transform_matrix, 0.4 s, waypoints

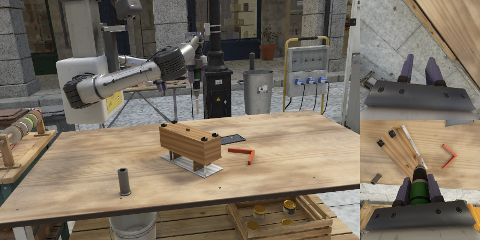R 469 53 384, 0 -1 -100, 88 47 0, 33. L 189 706 206, 23 -20 -95, -66 -76 0, 29. Base. Camera 564 -1317 629, -13 94 -30, 99 11 -6
right matrix: -0.468 0.884 0.004 0.469 0.884 0.468 -0.008 0.053 -0.009 0.000 -1.000 0.384; gripper: 0.033
left matrix: 0.719 -0.655 0.233 0.189 -0.623 -0.755 -0.202 0.706 0.308 0.000 -0.951 0.206; gripper: 0.029
base: 0.000 0.000 0.000

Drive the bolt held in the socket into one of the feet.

right matrix: -0.444 0.896 0.004 0.460 0.896 0.444 -0.008 0.050 -0.009 0.000 -1.000 0.387; gripper: 0.001
left matrix: 0.737 -0.635 0.232 0.197 -0.606 -0.772 -0.191 0.698 0.300 0.000 -0.954 0.205; gripper: 0.010
